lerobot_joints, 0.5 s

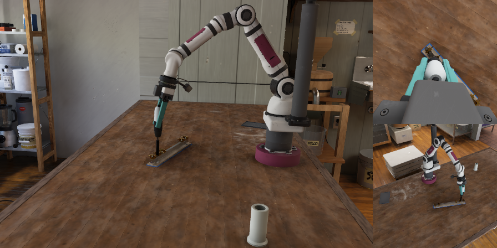R joints -12 29 99 -8 43 -24, 461 105 154, 24 8 -97, 39 -92 2, 30. Camera 251 1308 470, 8 -96 -25, -100 -9 2
{"j1.pos": -12.1, "j2.pos": 28.8, "j3.pos": 99.4, "j4.pos": -8.5, "j5.pos": 42.6, "j6.pos": -24.4, "grip.pos": 37}

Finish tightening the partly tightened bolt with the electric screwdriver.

{"j1.pos": -11.9, "j2.pos": 28.4, "j3.pos": 98.2, "j4.pos": -8.5, "j5.pos": 45.2, "j6.pos": -26.0, "grip.pos": 25}
